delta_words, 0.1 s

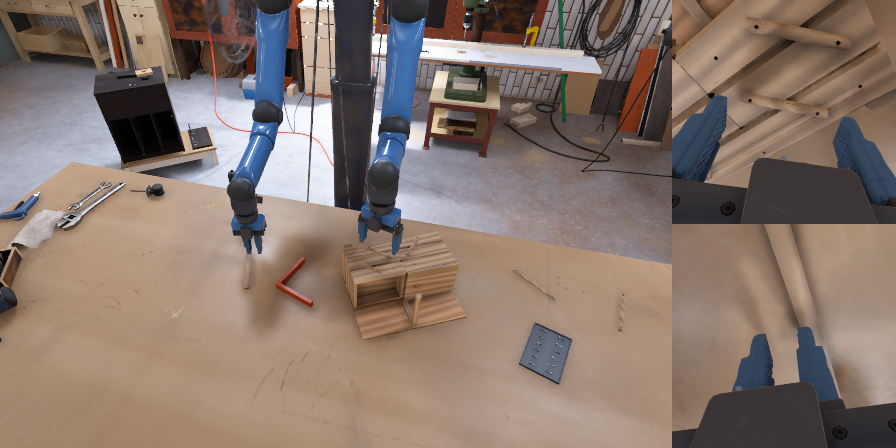R -272 914 912, 3 100 -5, -100 4 4, 24. L 111 784 801, 1 100 -1, -85 2 53, 90. Base. Camera 948, -1 67 75, 100 1 0

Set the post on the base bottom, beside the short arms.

R left 14 down 4 near 6 tipaway 2 ccw 6 tipleft 1 L right 0 tipaway 0
